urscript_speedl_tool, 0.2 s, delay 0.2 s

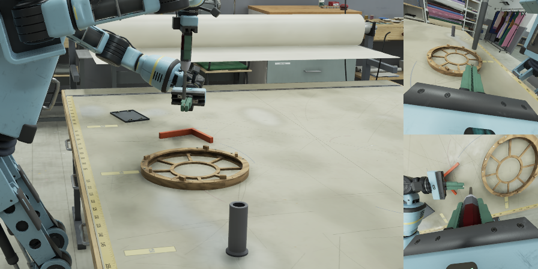R -41 320 1984, -3 100 0, 17 0 -99, 32. L -43 497 2026, -11 14 -98, -99 0 11, 2. Base. Camera 620, 1 28 96, 100 -2 0

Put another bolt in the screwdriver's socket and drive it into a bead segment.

speedl(in_tool([0.008, -0.028, 0.021, 0.00, 0.02, 0.00]), a=5) # right
rq_move(255) # right
speedl(in_tool([0.000, 0.000, 0.000, 0.00, 0.00, 0.00]), a=5) # left
rq_move(255) # left
set_base([0.000, 0.000, 0.00])
